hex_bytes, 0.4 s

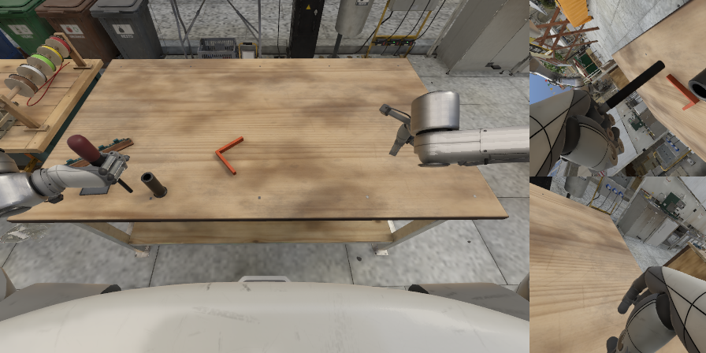R 402 500 417, 0 100 0, 70 0 71, 21, tips 15 25 122, 17 77 123, 7 47 80, -11 44 71. L -377 445 356, 34 6 94, -93 -11 34, 0, tips 23 -67 113, 22 -45 68, 6 -43 69, -11 -40 63. Base. Head 0 58. Camera 692, 0 85 53, 100 0 0

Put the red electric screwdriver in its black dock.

800800800800800800CD080080080080080080080080080080080080084A7987F0800800800FFF800800800800800800800800800800800800800800800800800
